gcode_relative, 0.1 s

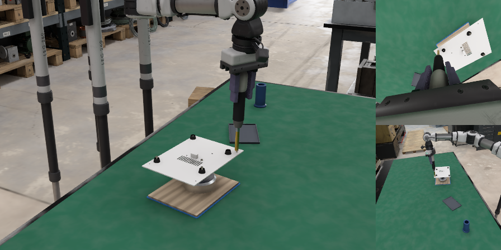R 749 -390 259, -7 3 -100, -50 -87 0, 34. Base. Camera 1157 -1436 670, -43 81 -40, 88 47 -1

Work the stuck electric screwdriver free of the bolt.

G91 G1 X0.0 Y0.0 Z0.0 A0.0 B0.0 C0.0 S0.5
